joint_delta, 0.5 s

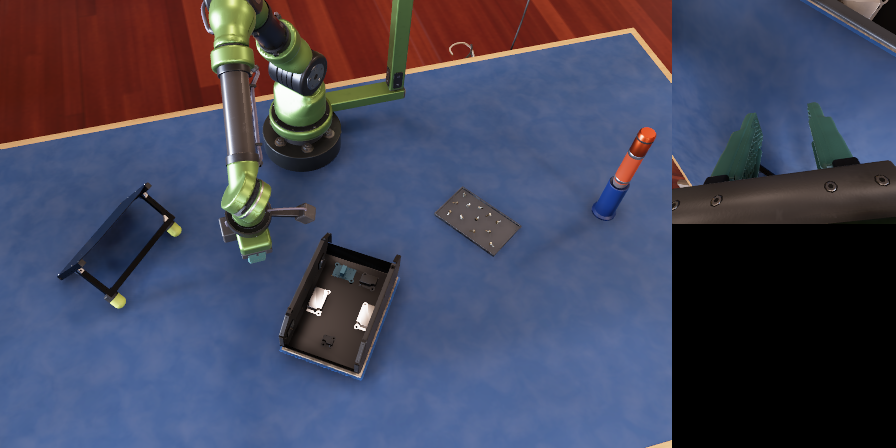R joints 51 27 37 98 -48 93 54, 330 -158 148, -29 0 -96, 96 3 -29, 47. Camera 962 -178 1086, -55 15 -82, 26 97 0

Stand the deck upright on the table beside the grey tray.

R511514427454321585171506
